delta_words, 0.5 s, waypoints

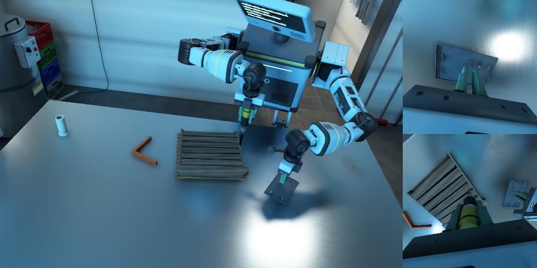R 236 714 1007, 0 100 0, 93 0 -36, 32. L 408 897 847, -1 100 0, 58 0 81, 11. Base. Camera 937, 5 63 78, 100 -7 0

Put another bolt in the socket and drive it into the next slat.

R right 1 down 15 away 5 close 18 L left 2 down 11 tipaway 0 B500500500
